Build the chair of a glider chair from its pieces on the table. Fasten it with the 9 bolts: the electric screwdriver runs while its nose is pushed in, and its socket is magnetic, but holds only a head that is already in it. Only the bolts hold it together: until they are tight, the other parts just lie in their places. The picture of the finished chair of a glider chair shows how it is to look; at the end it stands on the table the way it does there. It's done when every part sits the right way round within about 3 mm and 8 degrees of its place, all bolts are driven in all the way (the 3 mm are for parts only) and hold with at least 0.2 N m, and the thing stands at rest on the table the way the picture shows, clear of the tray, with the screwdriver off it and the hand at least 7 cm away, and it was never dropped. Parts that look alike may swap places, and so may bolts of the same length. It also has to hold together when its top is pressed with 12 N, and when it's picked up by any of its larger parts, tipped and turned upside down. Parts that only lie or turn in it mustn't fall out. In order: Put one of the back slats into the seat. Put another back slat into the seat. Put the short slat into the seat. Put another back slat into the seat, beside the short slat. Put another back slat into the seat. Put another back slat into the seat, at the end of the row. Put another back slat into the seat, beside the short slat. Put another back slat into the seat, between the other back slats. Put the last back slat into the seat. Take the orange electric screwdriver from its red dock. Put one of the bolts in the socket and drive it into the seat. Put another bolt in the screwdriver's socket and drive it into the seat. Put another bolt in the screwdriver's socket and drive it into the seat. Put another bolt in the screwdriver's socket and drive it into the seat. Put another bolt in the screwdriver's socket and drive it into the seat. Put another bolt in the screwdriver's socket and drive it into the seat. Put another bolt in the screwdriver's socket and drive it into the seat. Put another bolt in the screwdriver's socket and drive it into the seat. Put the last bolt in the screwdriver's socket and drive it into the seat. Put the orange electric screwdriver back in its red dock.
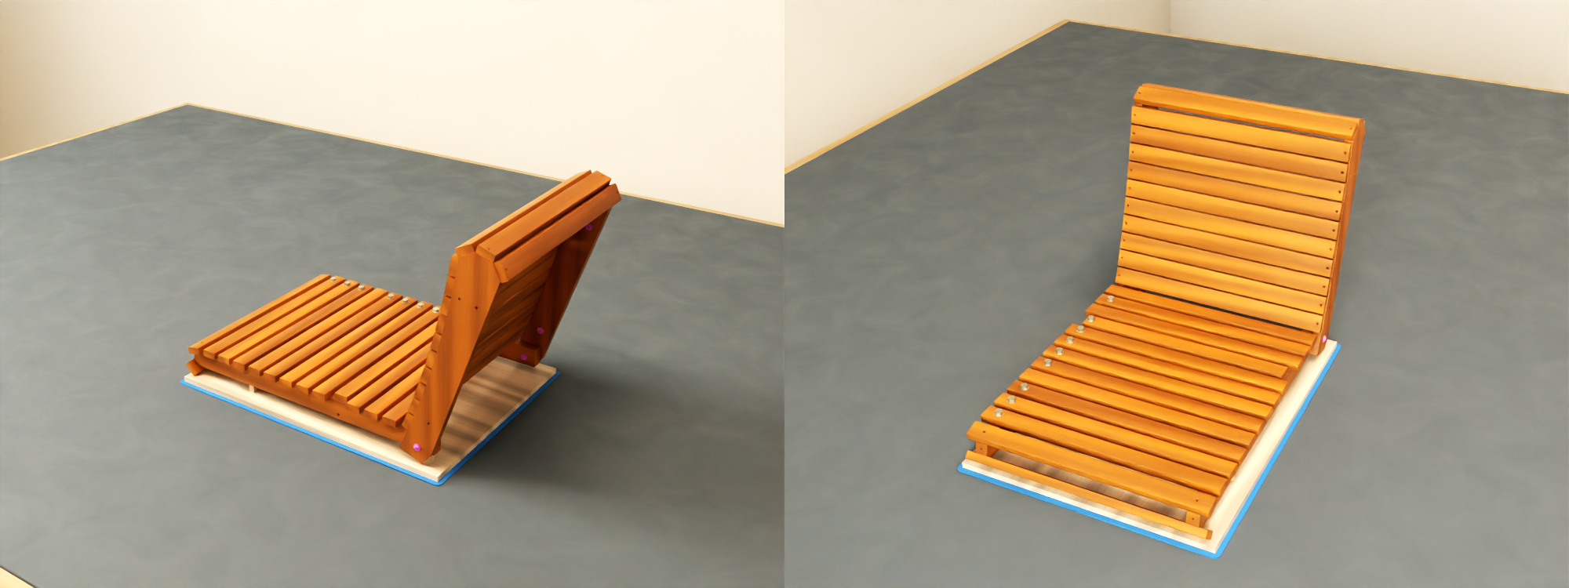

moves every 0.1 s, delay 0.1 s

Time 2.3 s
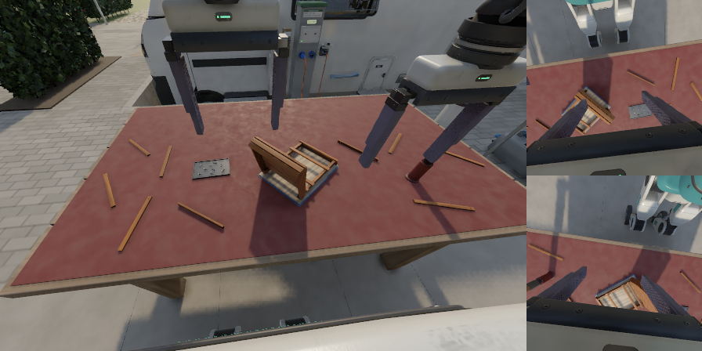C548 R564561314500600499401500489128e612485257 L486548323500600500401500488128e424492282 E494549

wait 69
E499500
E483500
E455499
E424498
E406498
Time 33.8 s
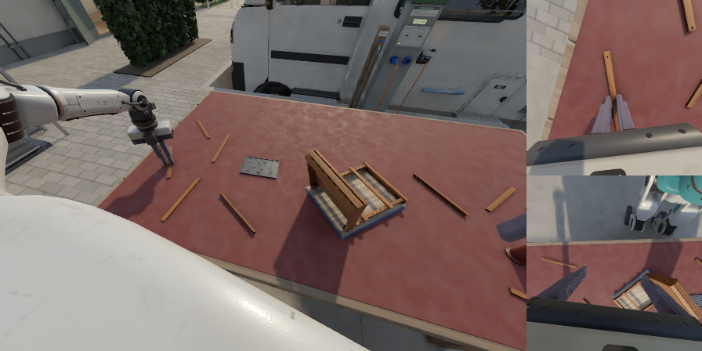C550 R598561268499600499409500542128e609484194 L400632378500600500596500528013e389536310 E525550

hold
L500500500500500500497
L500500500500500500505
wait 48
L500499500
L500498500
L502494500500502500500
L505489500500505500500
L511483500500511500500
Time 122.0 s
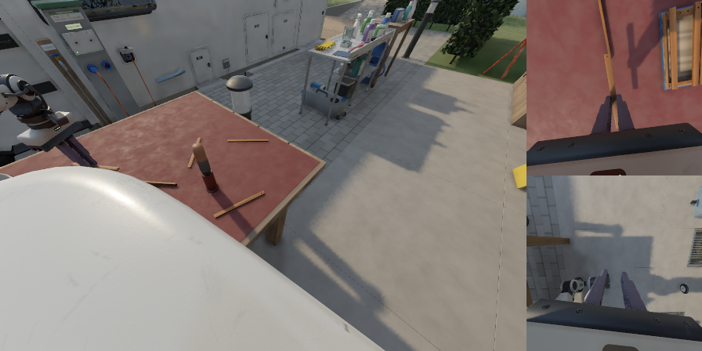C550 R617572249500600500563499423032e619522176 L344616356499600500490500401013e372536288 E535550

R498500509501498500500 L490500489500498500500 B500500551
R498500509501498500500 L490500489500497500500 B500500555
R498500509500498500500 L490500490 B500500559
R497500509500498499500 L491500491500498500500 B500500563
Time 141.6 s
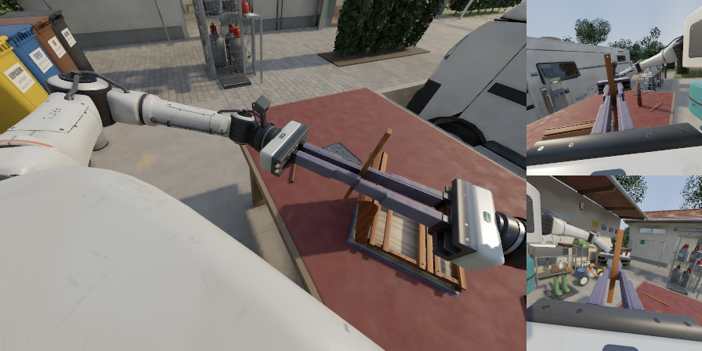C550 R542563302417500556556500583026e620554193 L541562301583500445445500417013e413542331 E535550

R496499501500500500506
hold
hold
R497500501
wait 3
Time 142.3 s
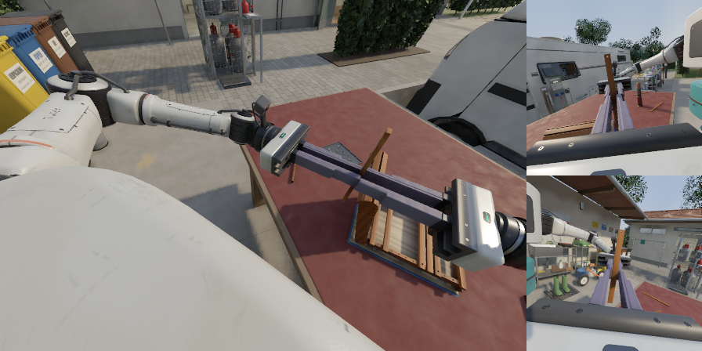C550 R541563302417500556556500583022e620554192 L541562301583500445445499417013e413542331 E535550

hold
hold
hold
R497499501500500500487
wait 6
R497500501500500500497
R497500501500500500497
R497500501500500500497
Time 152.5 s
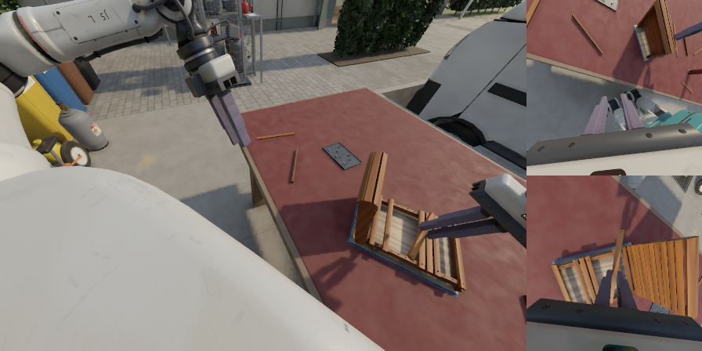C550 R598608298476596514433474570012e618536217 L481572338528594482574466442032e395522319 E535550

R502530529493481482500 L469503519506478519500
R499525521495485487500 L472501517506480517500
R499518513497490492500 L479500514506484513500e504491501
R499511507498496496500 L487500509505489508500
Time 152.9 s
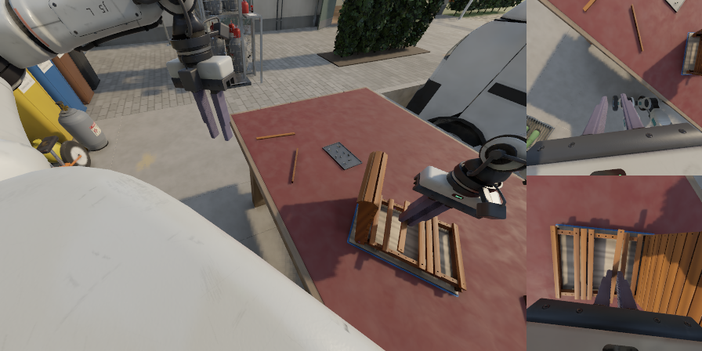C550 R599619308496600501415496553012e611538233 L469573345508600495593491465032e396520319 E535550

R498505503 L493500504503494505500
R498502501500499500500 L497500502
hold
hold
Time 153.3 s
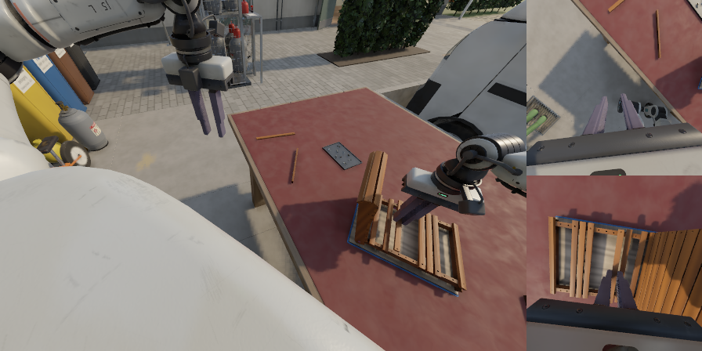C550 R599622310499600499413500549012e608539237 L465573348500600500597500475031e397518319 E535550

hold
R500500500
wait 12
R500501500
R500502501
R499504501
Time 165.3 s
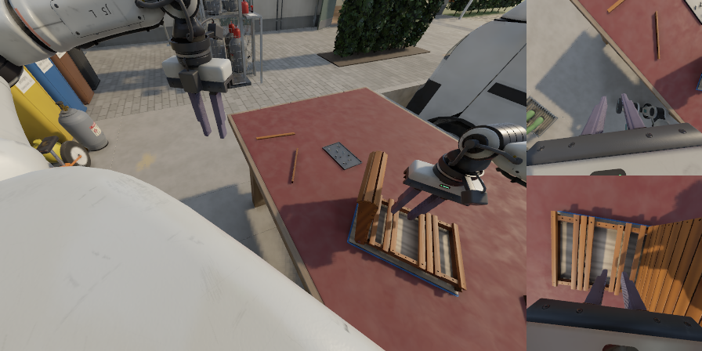C550 R600618313500600500413500549032e606538239 L466575349503600500597497476034e396519319 E535550

R501486499500503500500 L506525510500496490500
R502484496500508500500 L507528511499495489493
R502483491500516500500 L508529513499495488500
R504483486500523500500 L508529514500495488495
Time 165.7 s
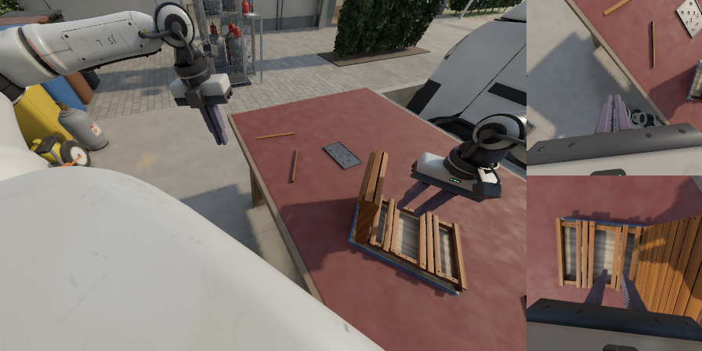C550 R600611311500600500420500560032e608532237 L469587354520598499597480483006e391527316 E535550

R505483482500528500500 L508529513500495488500
R506484479500531501500 L508528512499495488500
R506486478500533501500 L508528512498495488500
R506486478499534500500 L508528513498496488500
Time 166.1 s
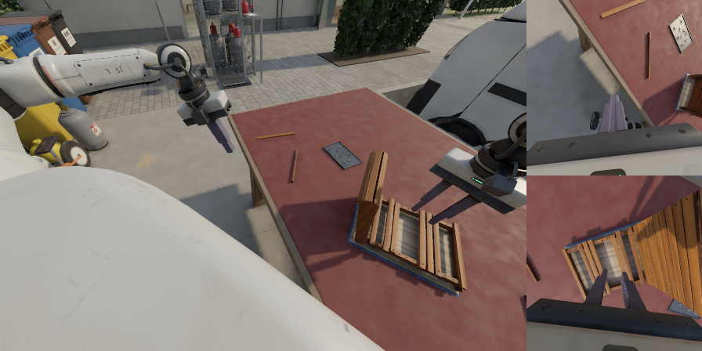C550 R603604303500600501455499589032e613528228 L472600359537593499593463491000e388532314 E535550

R506486478499534500500 L508527513499496487500
R506486477500534500500 L508526512499496488500
R506487477500534501500e507489478 L507525510498496489500
R506487477500534501500 L506522510498496490500
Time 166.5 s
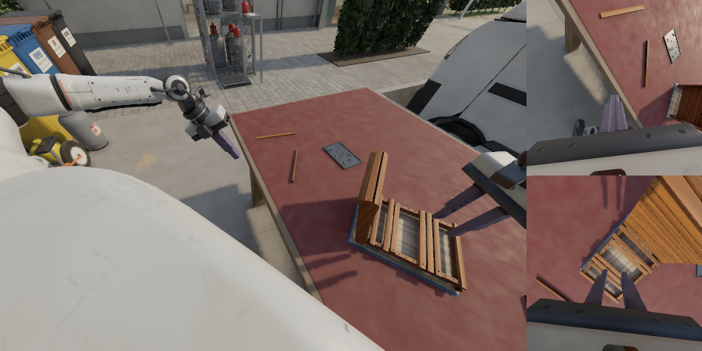C550 R605598294500600501498499600032e616526221 L475610364551586499586449496000e388533314 E535550

R506488477499533500500 L503516508499497493500
R506488477499533500500 L502509504500498496500
R506489477499534501500 L501504502
R507488476500534501500
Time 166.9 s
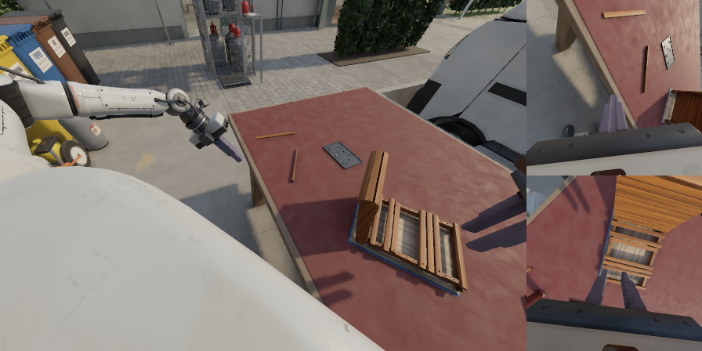C550 R608593284500600500547500588032e619522211 L477616367558581500581442501000e390534315 E535550

R507489476500534500500 L500500500
R507489475499534500500
R507489474499533500500
R507488475500533500500e501494475
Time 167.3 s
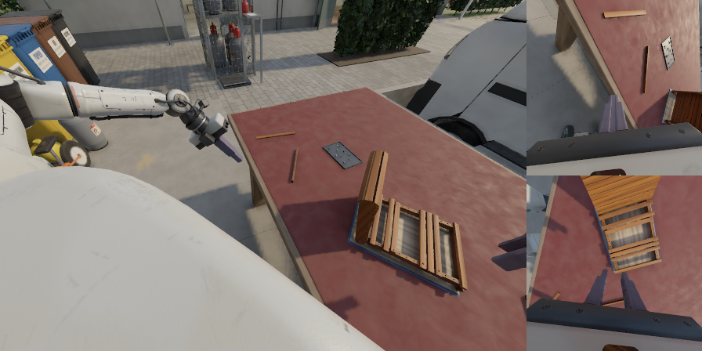C550 R611588273500600500584500554032e620520200 L477616367558581500581442500000e390534315 E535550

R506488475500534500500 Le499501499
R506488476500534500500
R506489475499533500500e499499477
R506488475499533500500 Le500500500
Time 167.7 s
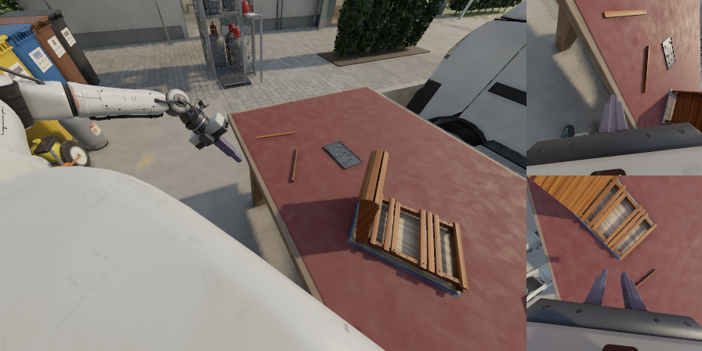C550 R614582262501600501600499506032e620520189 L477616367558581500581442500000e389534315 E535550

R506489475500534501500e497500477
R506489476500534501500
R506488476499533500500
R507489476499533500500
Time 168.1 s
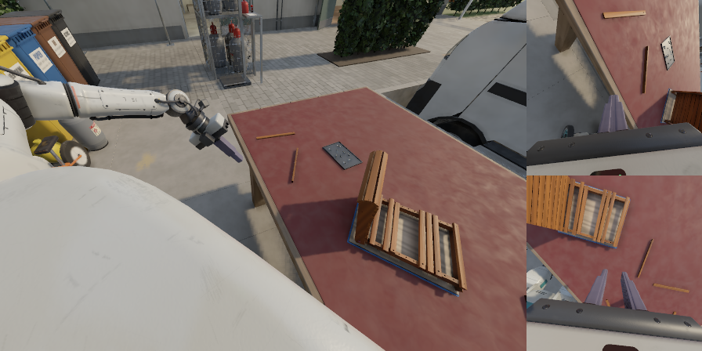C550 R616577250500600500587500451032e619521176 L477617367558581500581442501000e390534315 E535550

R506489478499531500500
R505491481499526500500
R503494486500519500500
R502496491500512500500
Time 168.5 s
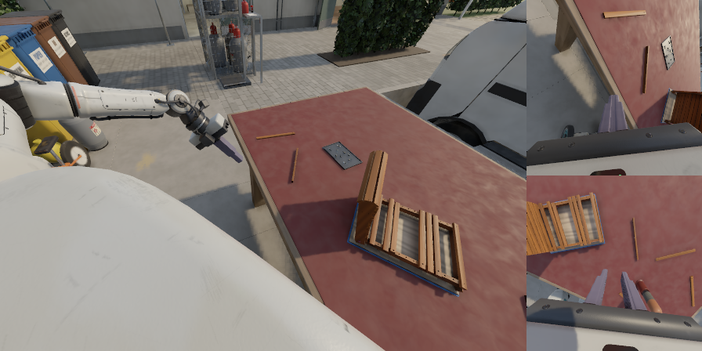C550 R618573242500600500564500423032e618522170 L477617367558581500581442501000e390534315 E535550

hold
R500500499499501500500
hold
hold
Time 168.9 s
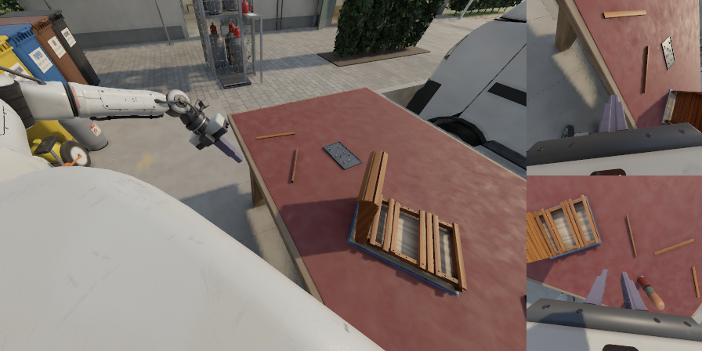C550 R619573240500600500558500418032e617523168 L477617367558581500581442501000e390534315 E535550

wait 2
B500500498
R501500496500501500500 L504500500500501500500 B500500487
R502500486500503500500 L516500501500503500500e510500510 B500500470
R504500475501505500500e493509477 L529500501500505500500 B500500454
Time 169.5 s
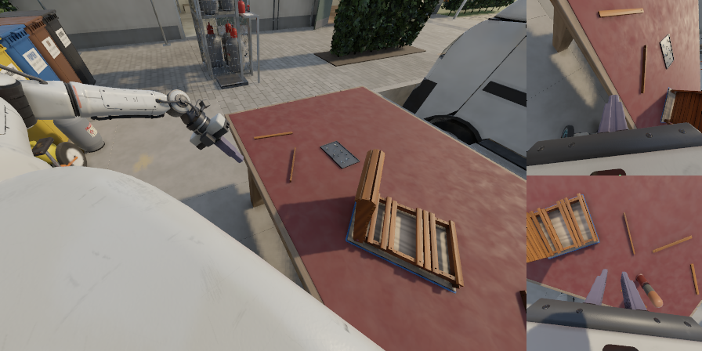C550 R619572238500600499556499417032e617524166 L480616367559581499581441499000e392534317 E535550

R505500471501506500500 L533500500500506500500e524497521 B500500446
R503500477500505500500e493509482 L526500500500505500500 B500500447
R500500491 L509502500e506504504 B500500457
R499498509499498500500e503492508 L491498501501498500500 B500500475
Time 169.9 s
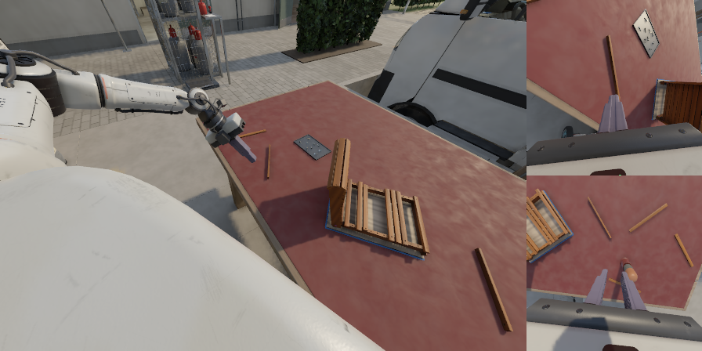C550 R620573229500600500551500414032e615529161 L490617367558581495581441494000e397533322 E535550

R497500523499495500500 L472501499500495500500e477506482
R495499530500494500500 L466499500500493499500
R495501524500495500500 L472502499500495500500
R498499513500497500500 L486499500500497500500
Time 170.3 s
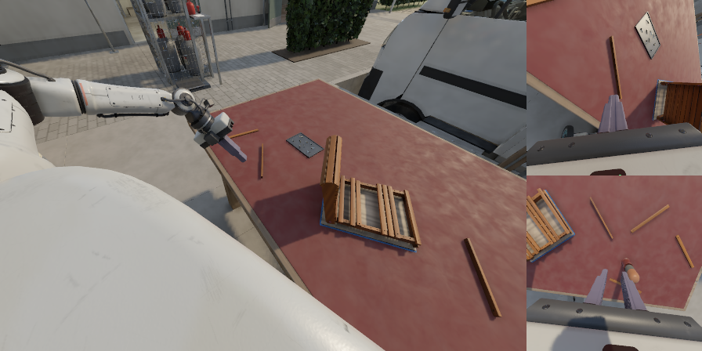C550 R619572238500600500556500417032e617524165 L479616367559581499581441500000e392534318 E535550

R500500504 L495500499
L499500499500500500500
hold
hold
hold
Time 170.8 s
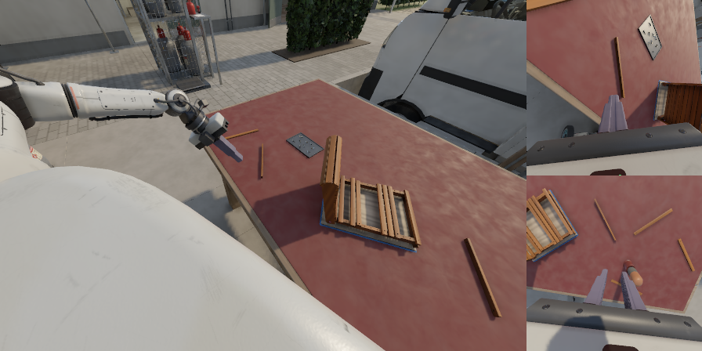C550 R619572240500600499558500418032e617523168 L477616367559581500581441500000e389535315 E535550

hold
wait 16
L500503500
L500507500
L500512500
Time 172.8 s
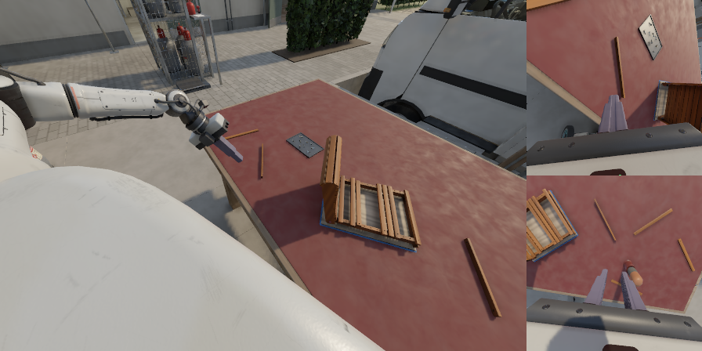C550 R619572240500600499558500418032e617523168 L477617367559581500581441500000e389535315 E535550

L500517500
L500518499
L501516499
L501511500500500500500
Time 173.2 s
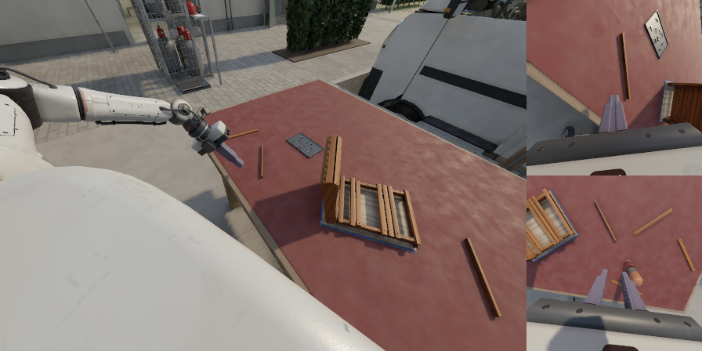C550 R619572240500600499558500418032e617523168 L477624366559581500581441500000e392535317 E535550

L500507500
hold
hold
hold
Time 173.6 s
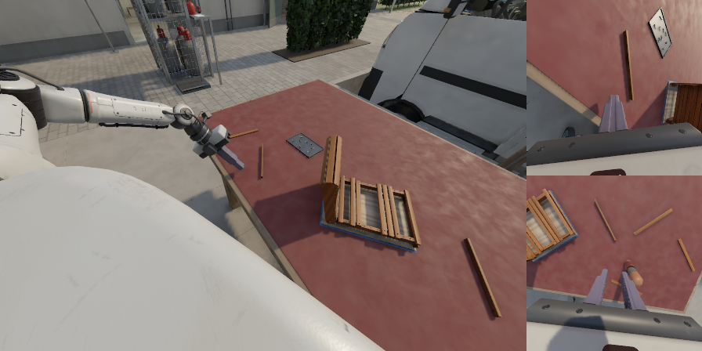C550 R619572240500600499558500418032e617523168 L477626366559581500581441500000e392535318 E535550

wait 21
L501499500500500500514
L503496501500500503509
L506493504500500506529
L513490509500501512500e518496515
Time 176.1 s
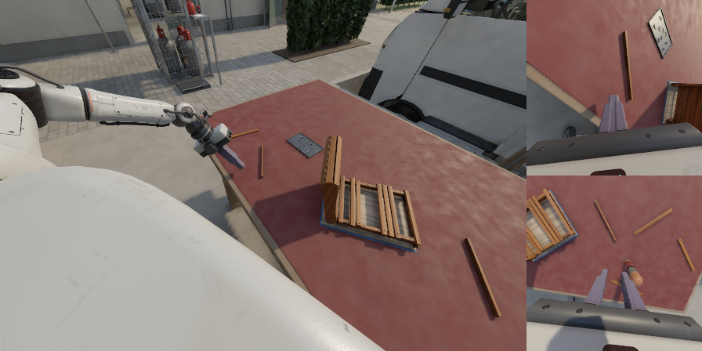C550 R619572240500600499558500418032e617523168 L478625367556583500583444500000e393535318 E535550

Re500500500 L521490514500501518537
L529495520500500522500e555487535
Re500498500 L533501524500500525519
L532511524500500525500e583494531
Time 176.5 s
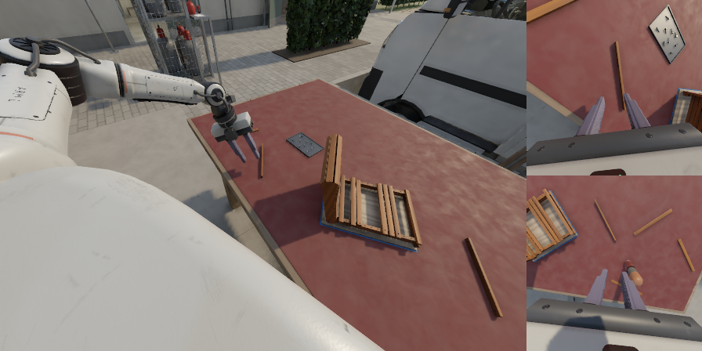C550 R619571240500600499558500418032e617522169 L488621374532595499595468500048e408529329 E535550

L531515522501500522500
L522520515501500517500
L515515510501501511500
L506511505
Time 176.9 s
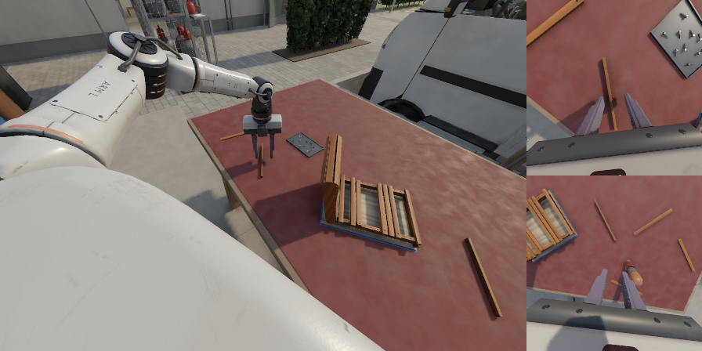C550 R619571240500600499558500418032e617522168 L500628382501600499600499499048e446531339 E535550

L502507501501500501500
L502503500
L504500499
L505499500
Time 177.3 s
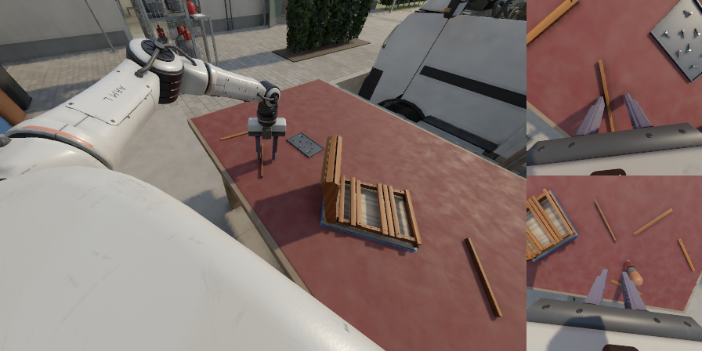C550 R619571240500600499558500418032e617523168 L501630383500600500600500499048e448532339 E535550

L506499500
L506500500
L506500500
L505500500
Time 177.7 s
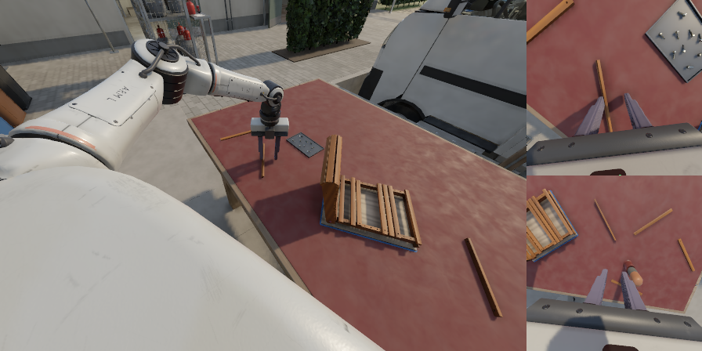C550 R619571240500600499558500418032e617523168 L503630383500600500600500499048e450533339 E535550

L503499499
L501498499
L500497499500500500496
L497495497
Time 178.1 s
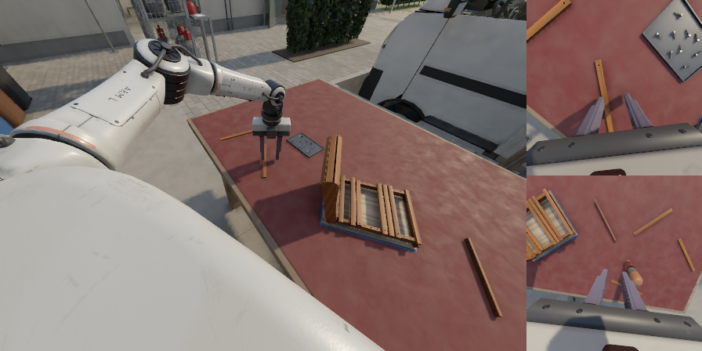C550 R619571240500600499558500418032e617523168 L504629382500600500600500499048e451532339 E535550

L493493494500500500492
L490493491
L488495489
L490497491
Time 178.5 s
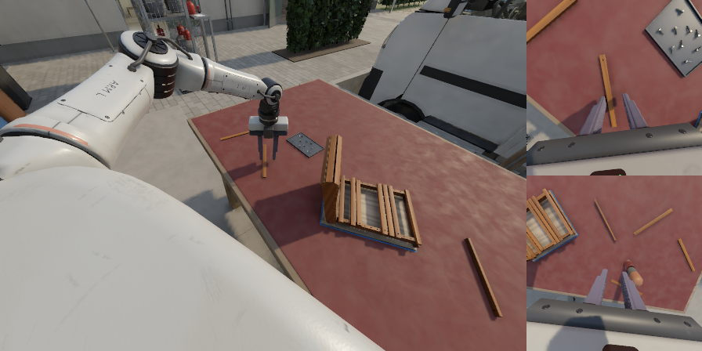C550 R619571240500600499558500418032e617523168 L501627379500600500600500499040e446530339 E535550

L494499494
L497499497
hold
hold
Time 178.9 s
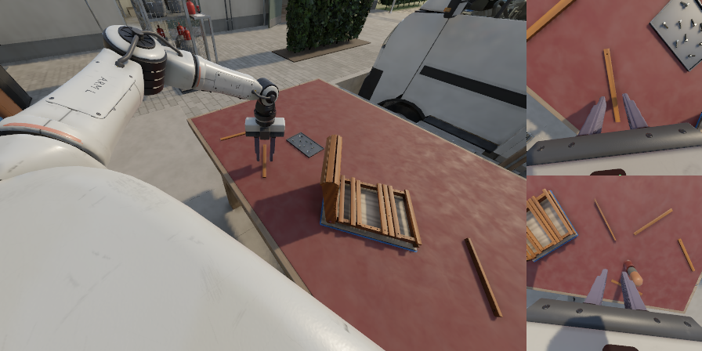C550 R619571240500600499558500418032e617523168 L499626377500600500600500499040e442528338 E535550

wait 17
L500501500500500500497
L500503501
L500506503500500500489
L500508505
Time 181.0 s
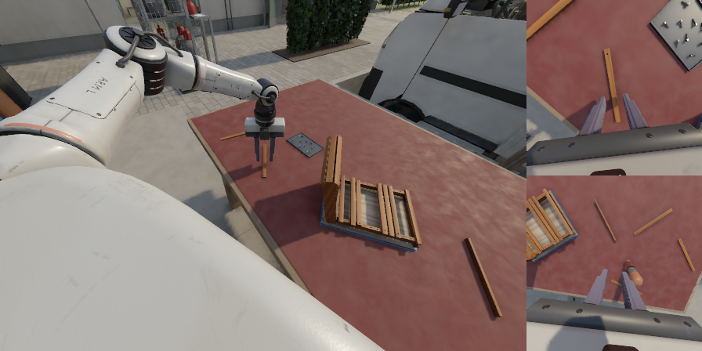C550 R619571240500600499558500418032e617523168 L499627377500600500600500499038e442528339 E535550

L500510505500500500497
L500510503
L501507502
L500504501
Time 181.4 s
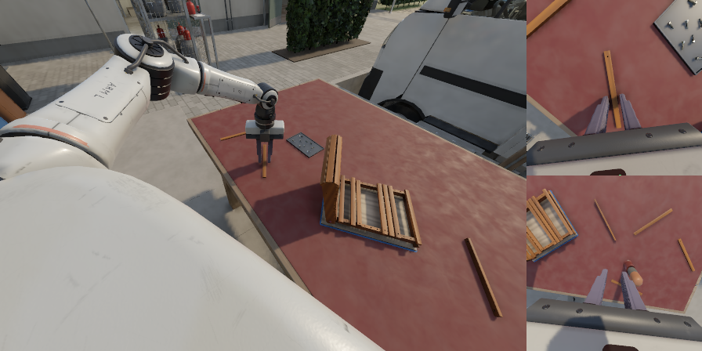C550 R619571240500600499558500418032e617522168 L499630379500600500600500499026e444531339 E535550

L500502500
hold
hold
hold
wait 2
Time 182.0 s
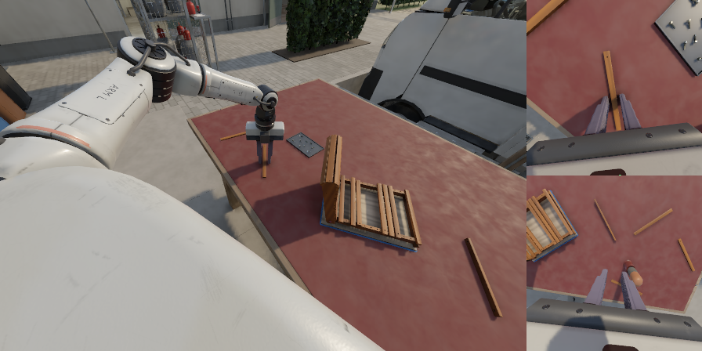C550 R619571240500600499558500418032e617523168 L499632379500600500600500499026e444532339 E535550

L500500500500500500484
hold
hold
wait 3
L500500500500500500496
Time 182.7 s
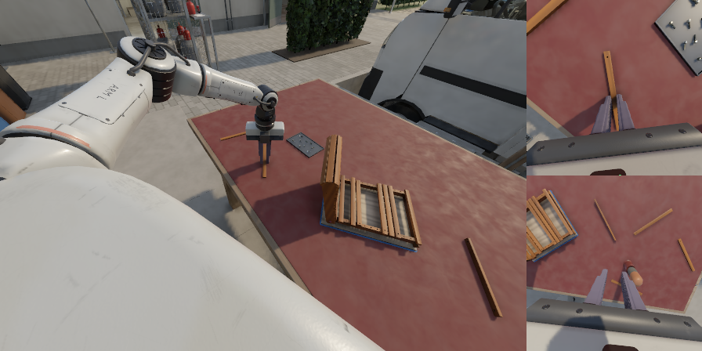C550 R619571240500600499558500418032e617523168 L499632379500600500600500499013e444532339 E535550

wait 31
L500499500
L500497500
L500490500500503500500
L501483499500507500500
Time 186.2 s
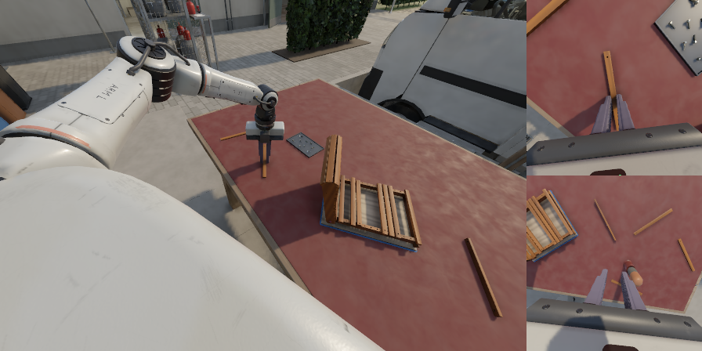C550 R619571240500600499558500418032e617523168 L499631379500600500600500499013e444531339 E535550

L503472497500514500500
L504461496500521500500
L507455494500527500500
L510454491499530501500e500478497
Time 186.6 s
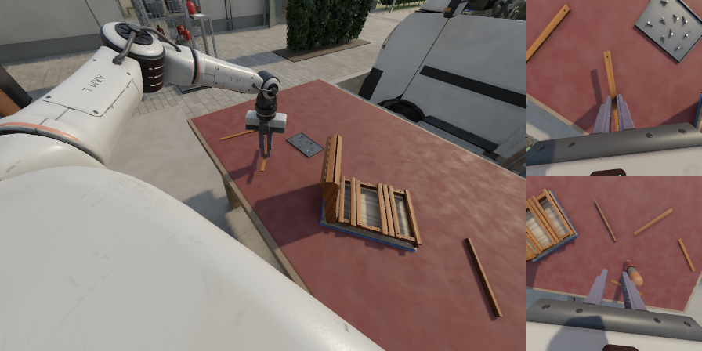C550 R619571240500600499558500418032e617523168 L500619378500600501598500479013e441526338 E535550

L513455488499531501500
L516455486500532500500
L519458483500532500500
L522460481499532501500
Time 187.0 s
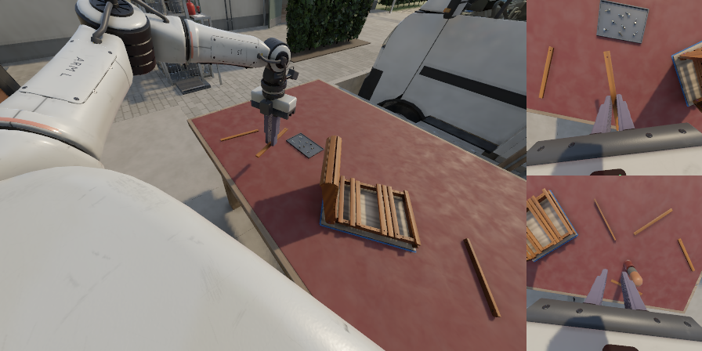C550 R619572240500600499558500418032e617523168 L506598373500600501574500432013e442516336 E535550

L524462478499532501500
L525464476500531500500
L527466474500531500500
L530470473499532501500e524485493
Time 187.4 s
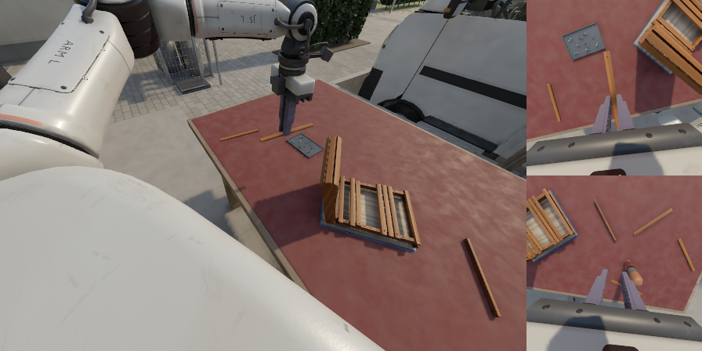C550 R619572240500600499558500418032e617523168 L516583364499600501539501408013e446511335 E535550

L530477476499529500500
L526486479499526500500
L518495485500519500500
L511501490500512500500
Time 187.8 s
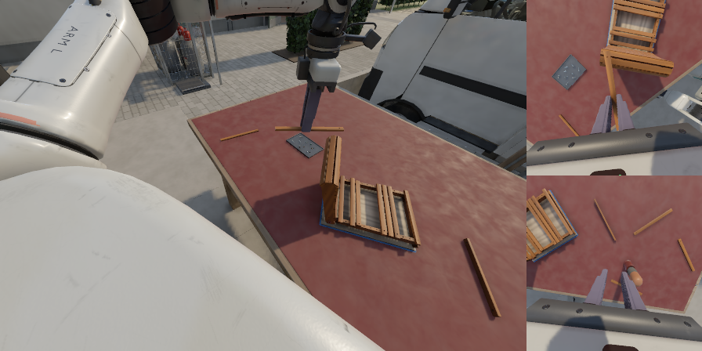C550 R619572240500600499558500418032e617523168 L529573353499600500492500400013e458507333 E535550

L506502495500506499500
L502501498
hold
hold
